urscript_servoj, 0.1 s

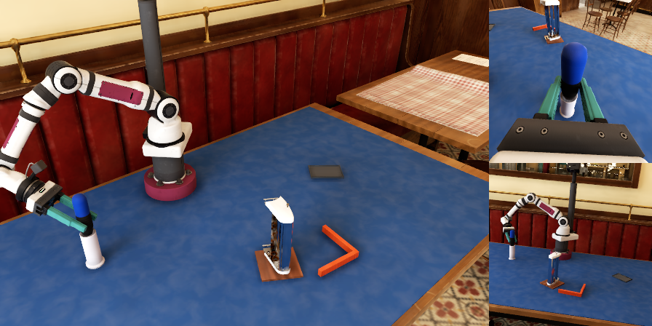R joints 135 54 86 13 109 -3, -109 -366 141, 89 -16 -43, -18 -98 0, 34. Camera 354 -1134 804, -8 85 -52, 100 9 0
servoj([2.3507, 0.9422, 1.5078, 0.2291, 1.9043, -0.0547])
rq_move(145)

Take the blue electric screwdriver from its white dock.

servoj([2.3507, 0.9349, 1.5095, 0.2265, 1.9094, -0.0534])
rq_move(254)
